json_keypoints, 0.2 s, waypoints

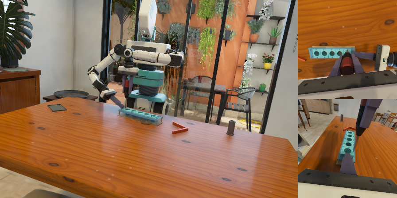R 356 -40 61, 8 87 -48, 100 -9 1, 0. L 387 3 184, -1 0 -100, 3 -100 0, 34. Base. Camera 1725 634 500, -92 -32 -23, -35 93 10
{"right": {"points": [345.9, -145.0, 118.9, 345.8, -39.4, 61.1, 365.7, -41.2, 61.2]}, "left": {"points": [388.4, 3.0, 304.0, 387.8, -23.7, 183.9, 386.4, 30.5, 184.1]}, "base": [0.0, 0.0, 0.000]}

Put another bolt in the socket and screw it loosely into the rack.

{"right": {"points": [345.5, -145.2, 116.2, 345.1, -40.2, 57.2, 365.0, -42.0, 57.3]}, "left": {"points": [388.5, 3.7, 303.8, 387.4, -6.1, 183.8, 386.9, 13.9, 183.9]}}
